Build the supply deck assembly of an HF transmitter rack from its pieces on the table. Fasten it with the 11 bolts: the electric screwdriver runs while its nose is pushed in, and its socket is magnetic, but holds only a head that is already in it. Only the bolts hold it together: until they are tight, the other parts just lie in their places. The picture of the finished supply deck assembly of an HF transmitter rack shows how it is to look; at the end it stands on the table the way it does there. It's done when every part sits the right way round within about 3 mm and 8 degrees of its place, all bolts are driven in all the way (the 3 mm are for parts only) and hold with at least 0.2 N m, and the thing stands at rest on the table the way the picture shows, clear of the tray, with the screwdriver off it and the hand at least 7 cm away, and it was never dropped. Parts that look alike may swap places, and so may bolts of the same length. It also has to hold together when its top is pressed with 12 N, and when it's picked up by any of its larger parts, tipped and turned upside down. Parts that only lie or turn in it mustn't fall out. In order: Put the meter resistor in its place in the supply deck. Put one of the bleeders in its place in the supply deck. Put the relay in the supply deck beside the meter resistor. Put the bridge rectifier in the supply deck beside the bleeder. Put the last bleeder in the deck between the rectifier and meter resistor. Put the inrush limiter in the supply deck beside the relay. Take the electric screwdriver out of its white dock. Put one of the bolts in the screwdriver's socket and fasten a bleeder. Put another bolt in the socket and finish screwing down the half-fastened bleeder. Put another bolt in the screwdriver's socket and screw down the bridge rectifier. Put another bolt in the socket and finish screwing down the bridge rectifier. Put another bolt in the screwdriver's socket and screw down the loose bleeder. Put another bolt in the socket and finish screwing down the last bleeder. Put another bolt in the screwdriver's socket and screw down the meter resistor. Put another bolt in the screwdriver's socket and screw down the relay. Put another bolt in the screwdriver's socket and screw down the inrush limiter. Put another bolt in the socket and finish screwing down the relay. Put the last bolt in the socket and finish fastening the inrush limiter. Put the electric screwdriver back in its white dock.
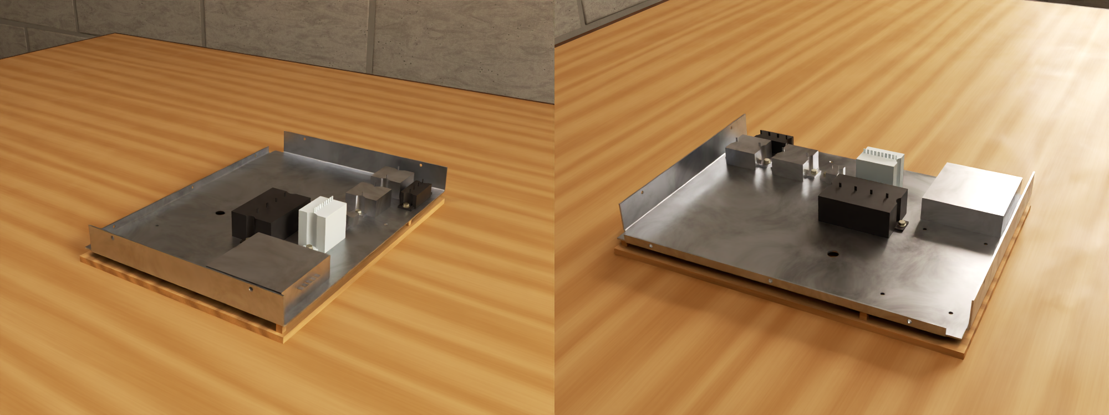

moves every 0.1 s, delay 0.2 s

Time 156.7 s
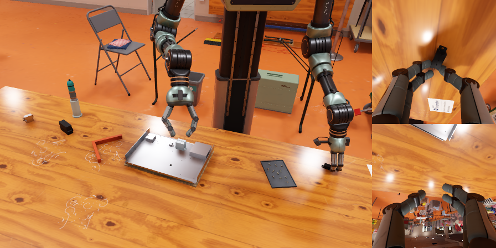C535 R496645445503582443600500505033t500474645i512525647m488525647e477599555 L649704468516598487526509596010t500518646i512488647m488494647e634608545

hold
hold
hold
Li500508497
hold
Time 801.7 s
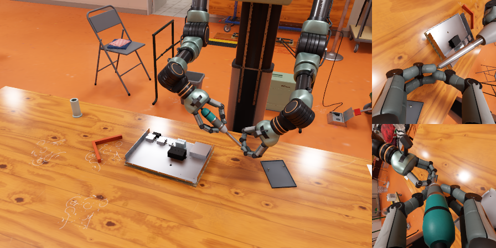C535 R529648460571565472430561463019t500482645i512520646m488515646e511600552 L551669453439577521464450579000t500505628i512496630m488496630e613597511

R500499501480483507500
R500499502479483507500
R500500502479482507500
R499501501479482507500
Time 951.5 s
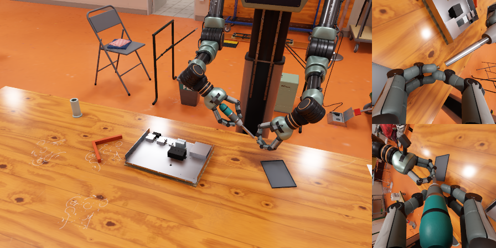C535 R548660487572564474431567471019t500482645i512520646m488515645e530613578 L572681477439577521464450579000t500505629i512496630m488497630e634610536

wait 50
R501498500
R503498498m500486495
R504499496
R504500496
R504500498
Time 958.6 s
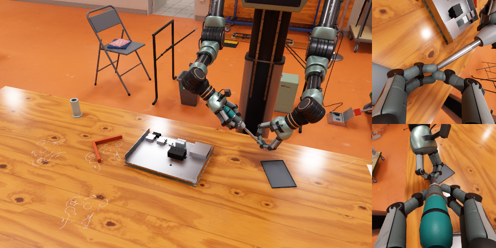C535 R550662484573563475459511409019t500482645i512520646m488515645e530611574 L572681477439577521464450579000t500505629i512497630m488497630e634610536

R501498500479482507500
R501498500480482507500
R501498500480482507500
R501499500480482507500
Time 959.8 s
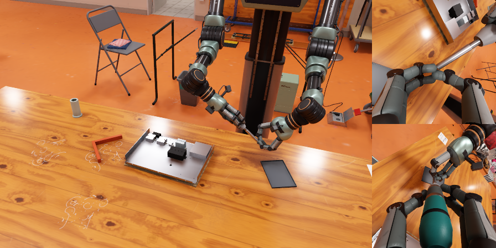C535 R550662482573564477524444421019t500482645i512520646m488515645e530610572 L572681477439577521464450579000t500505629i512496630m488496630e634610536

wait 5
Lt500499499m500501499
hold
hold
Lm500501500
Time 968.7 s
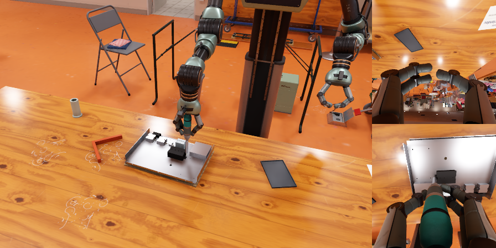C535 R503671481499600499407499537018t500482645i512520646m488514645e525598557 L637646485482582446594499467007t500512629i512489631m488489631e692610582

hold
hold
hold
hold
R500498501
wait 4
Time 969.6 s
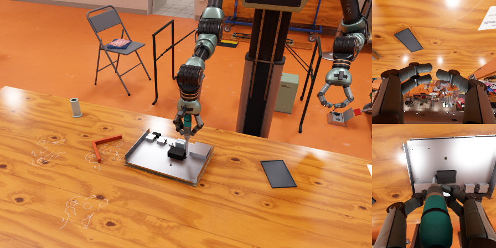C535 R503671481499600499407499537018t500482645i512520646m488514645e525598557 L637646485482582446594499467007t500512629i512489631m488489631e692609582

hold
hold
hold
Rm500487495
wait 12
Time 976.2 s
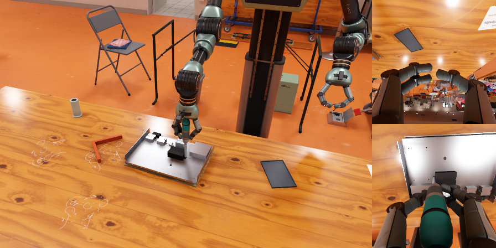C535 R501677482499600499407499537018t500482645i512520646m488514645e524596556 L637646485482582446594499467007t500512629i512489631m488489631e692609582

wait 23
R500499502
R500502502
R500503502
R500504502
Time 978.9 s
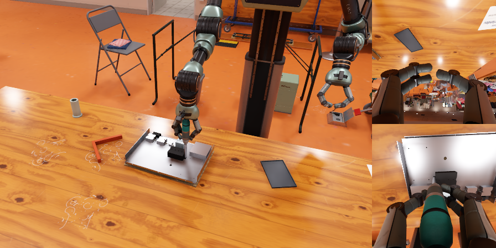C535 R501677482499600499407500537018t500482645i512520646m488514645e524596556 L637646485482582446594499467007t500512629i512489631m488489631e692609582

R500505502
hold
R500504503
R499505503
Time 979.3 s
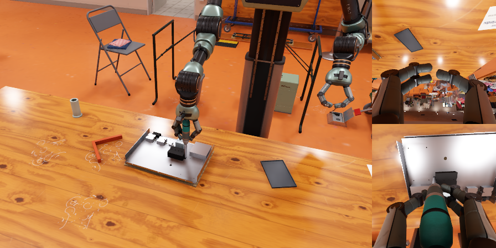C535 R501678482499600499407499537018t500482645i512520646m488514645e523595555 L637646485482582446594499467007t500512629i512489631m488489631e692609582

hold
R500505502
hold
R501505502
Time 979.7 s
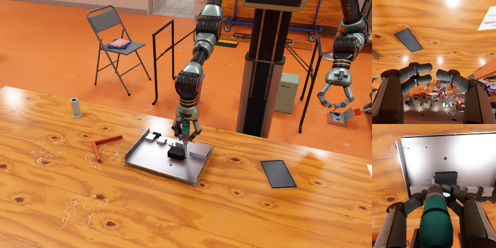C535 R501678482499600499407500537018t500482645i512520646m488514645e523595555 L637646485482582446594499467007t500512629i512489631m488489631e692609582

R501505503
R500505504
hold
R499506503
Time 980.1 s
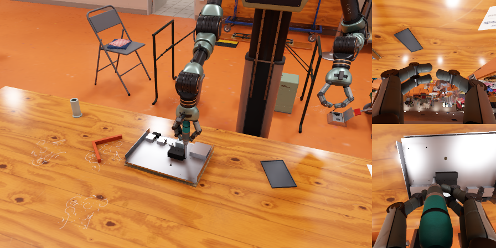C535 R502678482499600499407499537018t500482645i512520646m488514645e523595555 L637646485482582446594499467007t500512629i512489631m488489631e692610582

hold
R499505502m500488495
R500505502
R500506502
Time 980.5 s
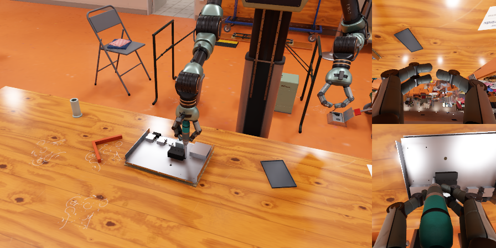C535 R501678482499600499407499537018t500482645i512520646m488514645e523594555 L637646486482582446594499467007t500512629i512489631m488489631e692610582

R501506503
hold
R500505503
hold
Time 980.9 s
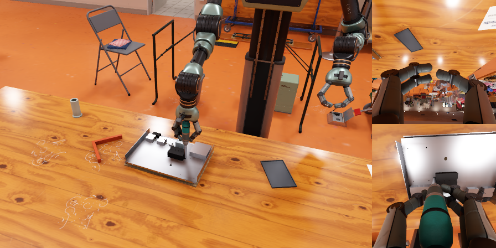C535 R501679482499600499407499537018t500482645i512520646m488514645e523594554 L637646485482582446594499467007t500512629i512489631m488489631e692610582

hold
hold
hold
hold
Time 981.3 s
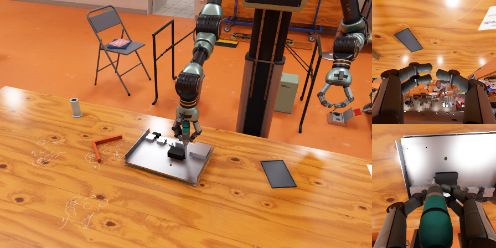C535 R501679482499600499407499537018t500482645i512520646m488514645e523594554 L637646485482582446594499467007t500512629i512489631m488489631e692610582

R500505503
hold
R500505503
R500506503
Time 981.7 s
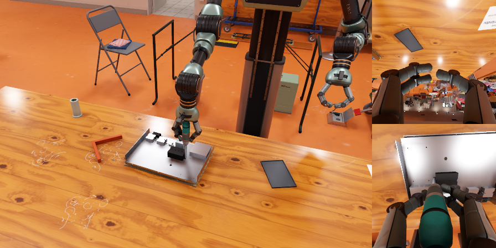C535 R502679482499600499407499537018t500482645i512520646m488514645e523594554 L637646485482582446594499467007t500512629i512489631m488489631e692610582

hold
hold
hold
hold
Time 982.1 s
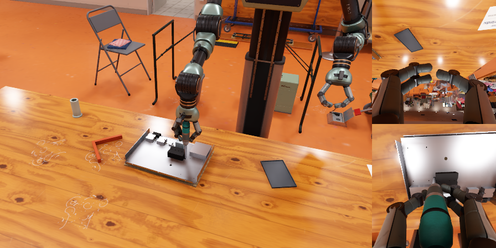C535 R502679482499600499407499537018t500482645i512520646m488514645e523594554 L637646486482582446594499467007t500512629i512489631m488489631e692610582

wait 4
Rm500489496
hold
hold
R500504503
R500502503
R500499503
R500497503
R500496502
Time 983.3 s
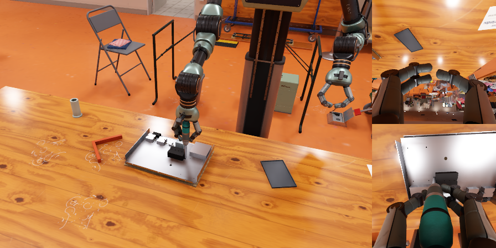C535 R501679482499600499407499537018t500482645i512520646m488514645e523594554 L637646485482582446594499467007t500512629i512489631m488489631e692610582

R500494502t500523489
R500493502
hold
R500496502
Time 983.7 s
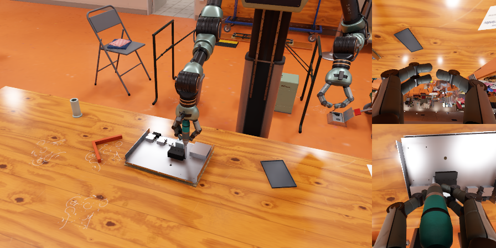C535 R501677482499600499407500537018t500482645i512520646m488514645e524597556 L637646485482582446594499467007t500512629i512489631m488489631e692609582

hold
R500498501
hold
hold
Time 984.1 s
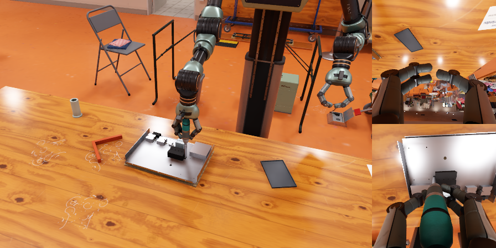C535 R501676482499600499407500537018t500482645i512520646m488514645e524597557 L637646485482582446594499467007t500512629i512489631m488489631e692609582

R500492502
R500483502
R500473502
R501465502
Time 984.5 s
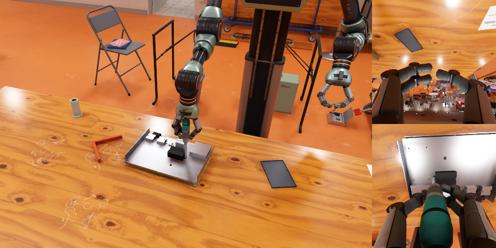C535 R501674482499600499407500537018t500482645i512520646m488514645e524598558 L637646485482582446594499467007t500512629i512489631m488489631e692609582

R501459501
R501460501
R500467501
R500474500
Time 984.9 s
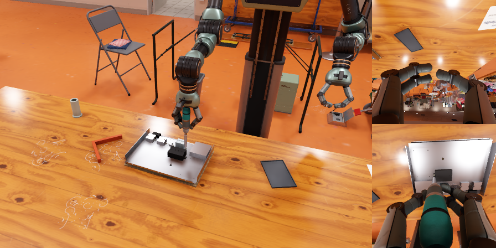C535 R502660482499600498407499537018t500482645i512520646m488514645e526600559 L637646485482582446594499467007t500512629i512489631m488489631e692609582

R500484501
R500492501
hold
hold
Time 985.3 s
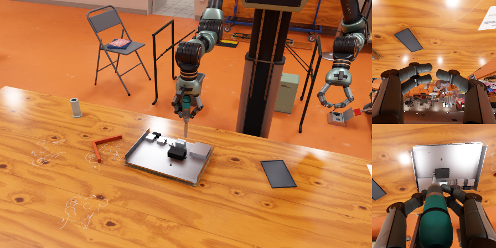C535 R502651482499600499407499537018t500482645i512520646m488514645e526599559 L637646485482582446594499467007t500512629i512489631m488489631e692609582

hold
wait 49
B500497500
B500489500
B500477500
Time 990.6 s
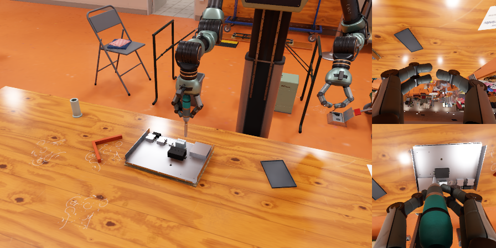C535 R502651482499600499407499537018t500482645i512520646m488514645e525599559 L637646485482582446594499467007t500512629i512489631m488489631e692609582

B500466500
B500456500
L495497503 B500447500
B500441500
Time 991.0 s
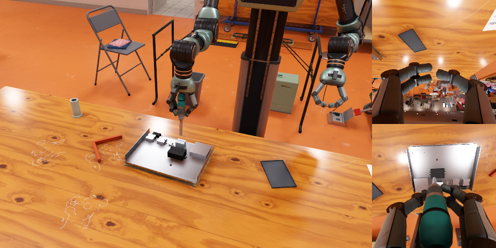C535 R492651485499600499407499537018t500482645i512520646m488514645e512599563 L627646489482582446594499467007t500512629i512489631m488489631e678610587

B499435500
B499434499
B500432499
B500434500
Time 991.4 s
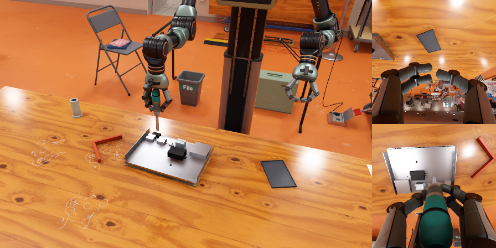C535 R467651494499600499407499537018t500482645i512520646m488514645e487599572 L602646497482582446594499467007t500512629i512489631m488489631e654609596

B500438500
B500444500
B500452500
B500460500
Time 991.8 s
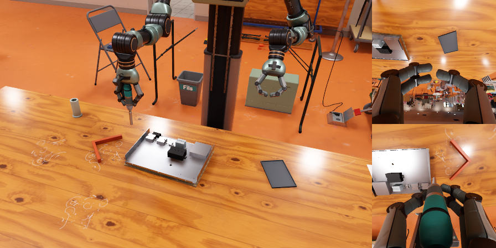C535 R440651504499600499407500537018t500482645i512520646m488514645e462599581 L575646507482582446594498467007t500512629i512489631m488489631e628609604

B500469500
R503498501 B500481500
hold
hold
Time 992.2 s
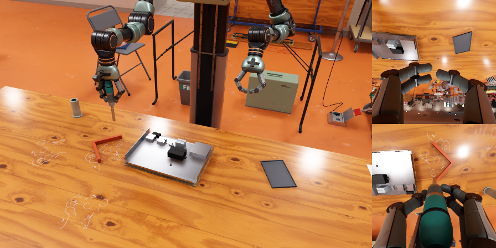C535 R426651508499600499407500537018t500482645i512520646m488514645e450599585 L561646512482582446594498467007t500512629i512489631m488489631e617609608

hold
hold
hold
hold
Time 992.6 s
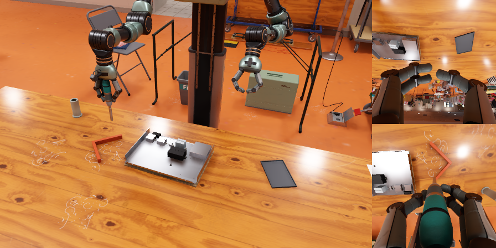C535 R425651509499600499407499537018t500482645i512520646m488514645e449599585 L560646512482582446594499467007t500512629i512489631m488489631e615609609

hold
hold
hold
hold
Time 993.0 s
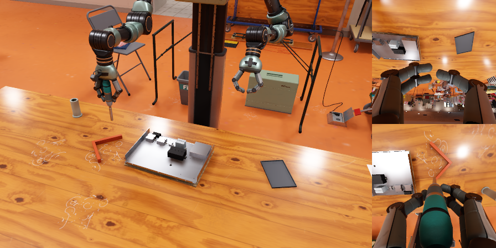C535 R424651509499600499407500537018t500482645i512520646m488514645e449599586 L559646512482582446594499467007t500512629i512489631m488489631e615609609

hold
hold
hold
hold
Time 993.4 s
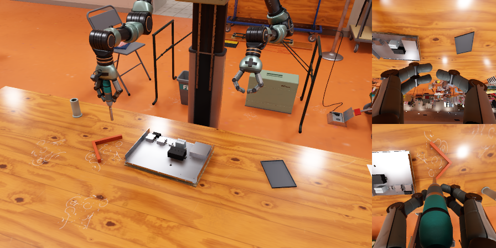C535 R425651509499600499407499537018t500482645i512520646m488514645e449599586 L560646512482582446594499467007t500512629i512489631m488489631e615609609

hold
hold
hold
hold
hold
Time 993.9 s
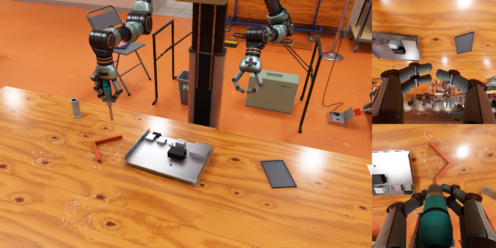C535 R425651509499600499407499537018t500482645i512520646m488514645e449599586 L560646512482582446594499467007t500512629i512489631m488489631e615609609

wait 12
R495498506500503500500t500524489
R488498513500507499500
R478498522500513499500
R468498531500518499500
R462499536500521499500
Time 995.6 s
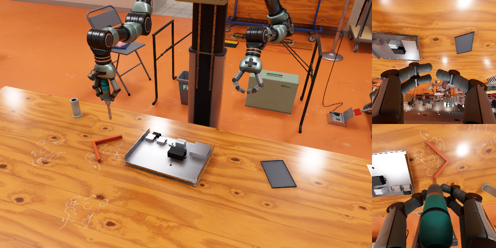C535 R421651512500600499410500543018t500482645i512520646m488514645e447600587 L560646512482582446594499467007t500512629i512489631m488489631e615609609

R460499538500522499500
R459499539500522499500
R460500539500521499500
R460499538500520500500
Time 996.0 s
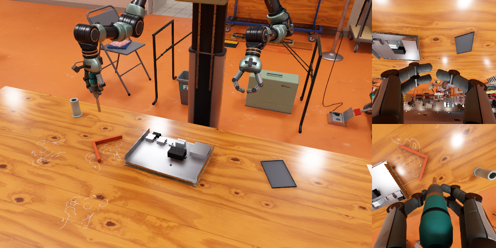C535 R403651529501600499430501572018t500482645i512520646m488514645e433606602 L560646512482582446594499467007t500512629i512489631m488489631e615609609

R461498537500520501500
R460498538500519501500
R461499538500518501500
R461499538500517501500
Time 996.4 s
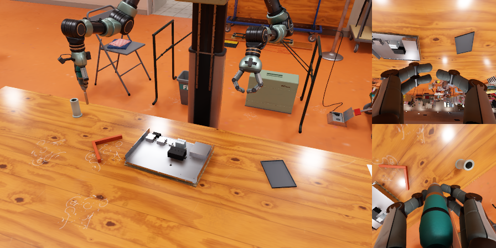C535 R386651545500600498454501589018t500482645i512520646m488514645e419606617 L560646512482582446594499467007t500512629i512489631m488489631e615609609

R464499536500515501500
R469498530501513501500
R477498524501510501500
R487498514500506501500
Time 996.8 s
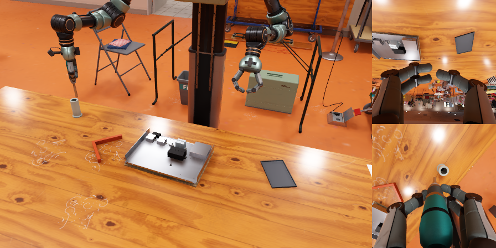C535 R370651560498600499476500597018t500482645i512520646m488514645e408600630 L559646512482582446594499467007t500512629i512489631m488489631e615609609

R495498507
hold
hold
hold
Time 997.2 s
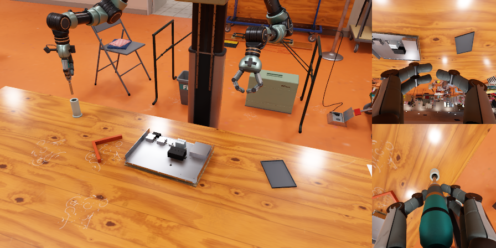C535 R367651564498600499481500598018t500482645i512520646m488514645e406598634 L559646512482582446594499467007t500512629i512489631m488489631e615609609

hold
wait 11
R501504502
R501514503
R501523503
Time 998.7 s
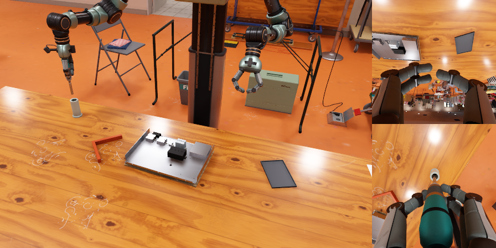C535 R367651563498600500481500598018t500482645i512520646m488514645e406598633 L559646512482582446594499467007t500512629i512489631m488489631e615609609

R501528501
R501532501
R501532501500500500500
R501528501m500490496
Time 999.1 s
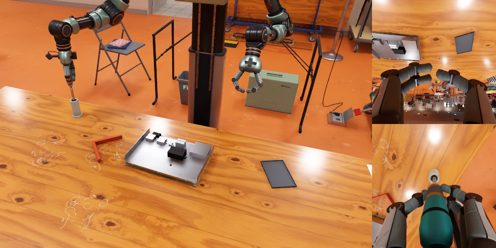C535 R367663564498600500481500598018t500482645i512520646m488514645e410602632 L559646512482582446594499467007t500512629i512489631m488489631e615609609

R501522501
R501513501
R501504501
hold
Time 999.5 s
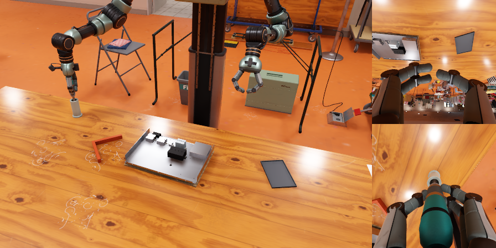C535 R367674564498600500481500598018t500482645i512520646m488514645e412603629 L559646512482582446594499467007t500512629i512489631m488489631e615609609

hold
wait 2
R501499501
R501501501
R501503500
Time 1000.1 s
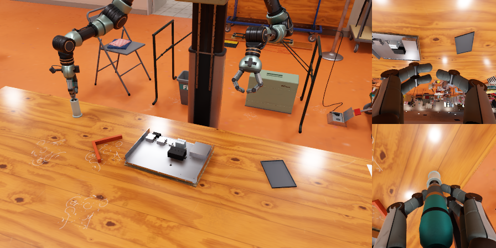C535 R367676564498600500481500598018t500482645i512520646m488514645e413604629 L559646512482582446594499467007t500512629i512489631m488489631e615609609

R501504500
R501504500
R501503500
R501502500
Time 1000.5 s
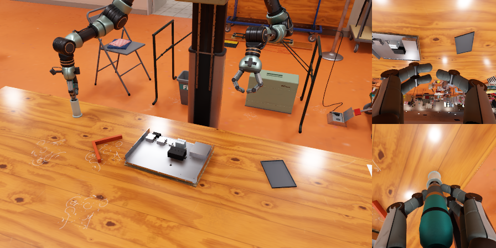C535 R367678564498600500481500598018t500482645i512520646m488514645e413604627 L559646512482582446594499467007t500512629i512489631m488489631e615609609

R501503501
R501503501
R501503501
R501502501
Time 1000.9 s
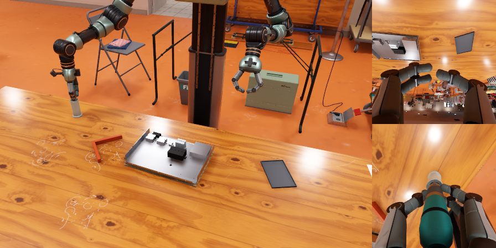C535 R367680564498600500481500598018t500482645i512520646m488514645e414604627 L559646512482582446594499467007t500512629i512489631m488489631e615609609

hold
R501498501
hold
hold
hold
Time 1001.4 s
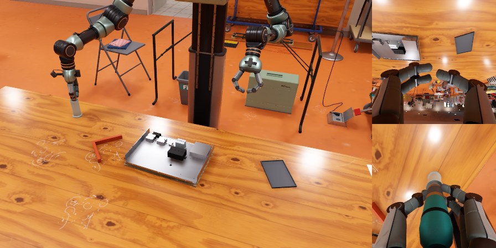C535 R367681564498600500481500598018t500482645i512520646m488514645e414604626 L560646512482582446594499467007t500512629i512489631m488489631e615609609

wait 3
R501499501t500517493i500482493m500493498
Rt500505498i500494498m500498499
Rt500499500i500501500m500501500
Rt500498500i500502500m500502500
Rt500497500i500503500m500503500
Rt500496500i500504500m500506500
Rt500486500i500513500m500518501
Rt500480500i500519500m500523501
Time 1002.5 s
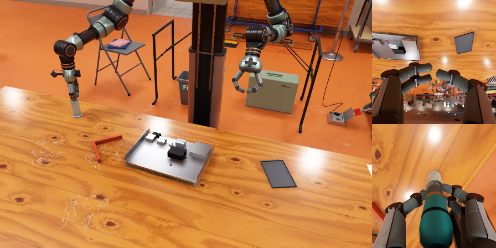C535 R367681564498600500481500598023t500479645i512523646m488516645e414604626 L560646512482582446594499467007t500512629i512489631m488489631e615609609

Ri500514500m500519501
Rt500491500
hold
hold
